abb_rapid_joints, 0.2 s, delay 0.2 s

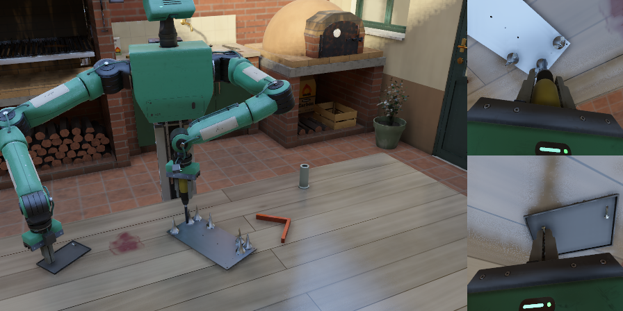R joints 60 62 -86 81 -101 66 -20, 573 -493 783, 0 0 -100, -66 75 0, 2. L joints 87 14 -108 104 81 -72 62, 483 -28 902, 2 -1 -100, -50 -87 0, 34. Torso joints 694. Base. Camera 1768 -149 1637, -88 21 -42, 24 97 -2
T_ROB_R: MoveAbsJ [59.5,61.6,-85.5,80.6,-101.2,65.6,-20.4], vmax, fine, tool0;
T_ROB_R: g_MoveTo 1.9;
T_ROB_L: MoveAbsJ [86.8,14.1,-108.1,103.6,80.5,-71.7,61.9], vmax, fine, tool0;
T_ROB_L: g_MoveTo 34.0;
Set_torso [693.7];
Set_base [0.0,0.0,0.0];

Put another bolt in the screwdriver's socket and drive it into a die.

T_ROB_R: MoveAbsJ [60.2,61.5,-82.9,83.5,-97.2,68.8,-5.1], vmax, fine, tool0;
T_ROB_R: g_MoveTo 0.0;
T_ROB_L: MoveAbsJ [86.4,14.2,-108.4,103.5,79.7,-71.2,61.9], vmax, fine, tool0;
T_ROB_L: g_MoveTo 0.4;
